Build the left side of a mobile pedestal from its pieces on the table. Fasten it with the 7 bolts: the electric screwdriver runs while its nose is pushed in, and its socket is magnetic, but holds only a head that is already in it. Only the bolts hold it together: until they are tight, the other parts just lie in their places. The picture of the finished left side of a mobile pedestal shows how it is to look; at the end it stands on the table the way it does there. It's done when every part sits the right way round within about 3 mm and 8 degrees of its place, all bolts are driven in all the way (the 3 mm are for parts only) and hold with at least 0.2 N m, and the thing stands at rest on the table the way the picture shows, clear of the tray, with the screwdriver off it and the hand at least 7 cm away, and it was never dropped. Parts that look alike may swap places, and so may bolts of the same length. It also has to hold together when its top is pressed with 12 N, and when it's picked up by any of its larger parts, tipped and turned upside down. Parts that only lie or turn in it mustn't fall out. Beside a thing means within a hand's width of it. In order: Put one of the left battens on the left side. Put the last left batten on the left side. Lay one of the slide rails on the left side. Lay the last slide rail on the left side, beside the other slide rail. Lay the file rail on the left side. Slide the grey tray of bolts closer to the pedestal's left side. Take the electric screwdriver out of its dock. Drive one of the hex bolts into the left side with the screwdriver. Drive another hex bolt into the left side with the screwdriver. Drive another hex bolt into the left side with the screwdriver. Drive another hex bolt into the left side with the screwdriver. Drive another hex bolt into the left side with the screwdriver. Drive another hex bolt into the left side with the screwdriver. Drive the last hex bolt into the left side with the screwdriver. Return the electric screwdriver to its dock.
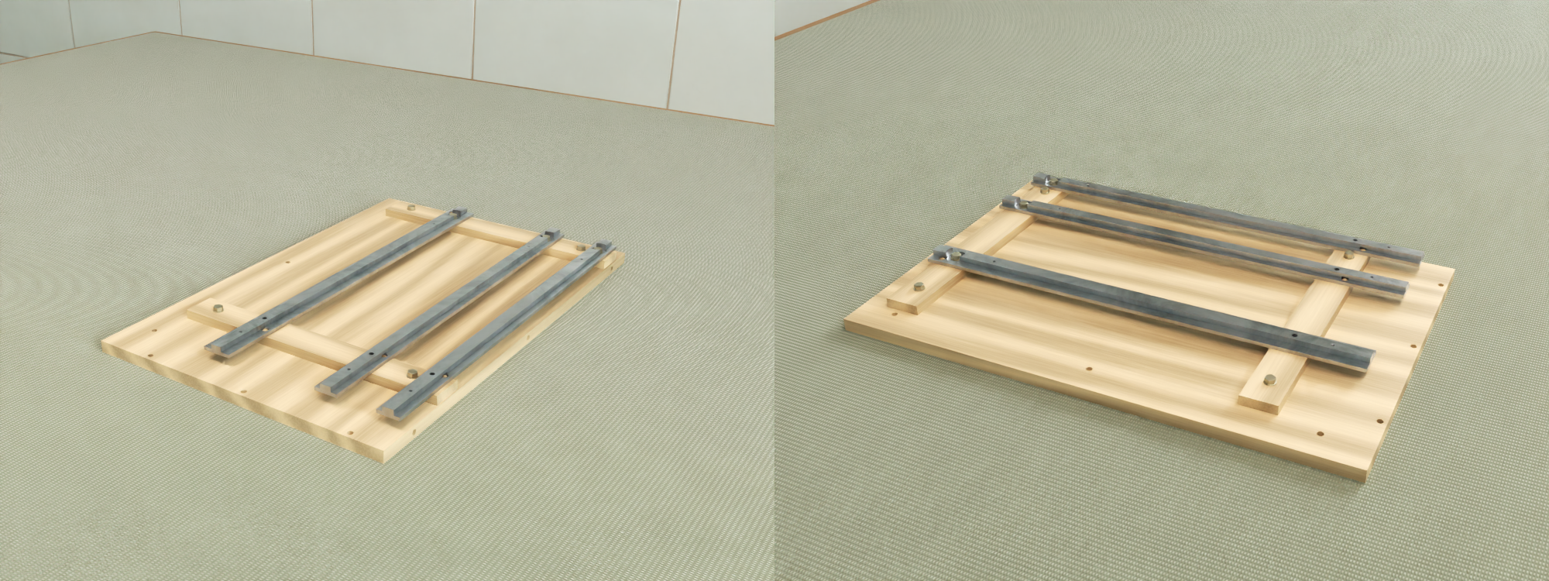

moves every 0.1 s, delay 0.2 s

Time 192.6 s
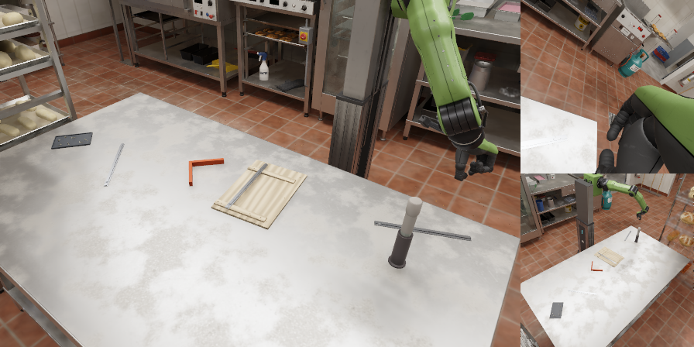C537 R620648434508599489587499550005t517533606i518562608m506544574r490540566e578547469

B460500499
B452500499
B445500500
B439500500
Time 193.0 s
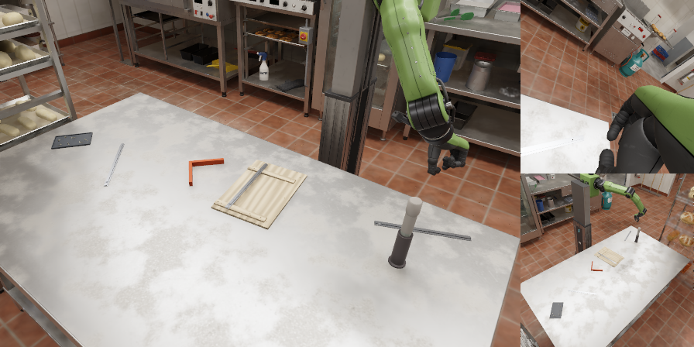C537 R605648443508599490587498549005t517533606i518562608m506544574r490540566e565548479

B434500500
B431500500
B429500500
B428500499
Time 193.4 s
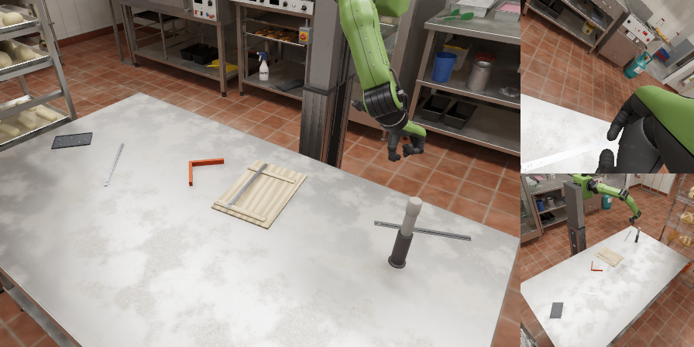C537 R583648459508599490587498549005t517533606i518562608m506544574r490540566e543548495

R500500499500501500500 B427500499
B428500499
R500500500 B432500500
R501500501 B436500500
